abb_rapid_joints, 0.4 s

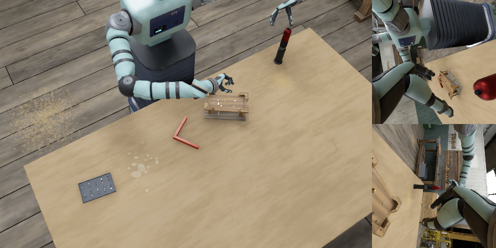R joints 85 40 -65 84 -60 50 60, 541 78 222, 41 61 -68, -67 70 24, 16, tips 12 20 105, 13 60 106, 5 36 62. L joints 49 118 -54 86 -45 106 -15, 399 468 290, 58 -37 -73, 58 81 5, 76, tips 12 4 105, 18 -84 106, 3 -84 105. Torso joints 198. Base. Camera 1255 -597 1492, -44 27 -86, 52 85 0
T_ROB_R: MoveAbsJ [84.6,40.1,-65.0,83.9,-59.8,49.6,59.6], vmax, fine, tool0;
T_ROB_R: g_MoveTo 15.7;
T_ROB_R: Set_thumb [12.5,19.8,104.9];
T_ROB_R: Set_index [12.6,59.7,105.7];
T_ROB_R: Set_middle [5.1,36.5,62.4];
T_ROB_L: MoveAbsJ [48.6,117.6,-53.9,86.2,-45.0,106.1,-14.8], vmax, fine, tool0;
T_ROB_L: g_MoveTo 75.5;
T_ROB_L: Set_thumb [12.5,4.1,105.1];
T_ROB_L: Set_index [17.5,-84.4,105.8];
T_ROB_L: Set_middle [3.5,-83.7,104.9];
Set_torso [198.3];
Set_base [0.0,0.0,0.0];

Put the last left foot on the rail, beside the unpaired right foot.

T_ROB_R: MoveAbsJ [84.7,39.9,-65.1,83.7,-59.8,49.7,59.6], vmax, fine, tool0;
T_ROB_R: g_MoveTo 15.1;
T_ROB_R: Set_thumb [12.3,19.9,105.0];
T_ROB_R: Set_index [12.5,59.6,105.7];
T_ROB_R: Set_middle [5.0,36.6,61.9];
T_ROB_L: MoveAbsJ [44.0,122.5,-74.5,81.5,-31.6,111.4,-54.0], vmax, fine, tool0;
T_ROB_L: g_MoveTo 60.9;
T_ROB_L: Set_thumb [12.5,-5.9,106.9];
T_ROB_L: Set_index [17.5,-77.5,107.3];
T_ROB_L: Set_middle [3.5,-79.7,105.0];
